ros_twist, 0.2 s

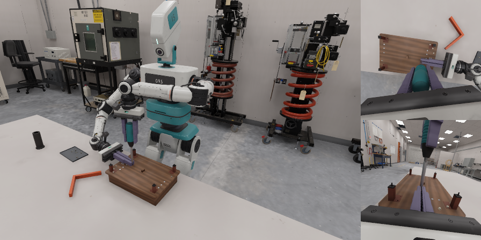R 452 31 78, 3 99 -11, 100 -3 0, 3. L 451 41 215, 1 0 -100, 26 -97 0, 37. Base. Camera 1070 628 687, -81 -42 -40, -48 88 4

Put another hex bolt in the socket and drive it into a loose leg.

right_twist: {linear: {x: 0.000, y: 0.000, z: -0.005}, angular: {x: 0.00, y: 0.00, z: 0.00}}
right_gripper: {position: 0.003}
left_twist: {linear: {x: -0.004, y: -0.001, z: 0.008}, angular: {x: 0.00, y: 0.00, z: 0.00}}
left_gripper: {position: 0.000}
cmd_vel: {linear: {x: 0.000, y: 0.000}, angular: {z: 0.00}}
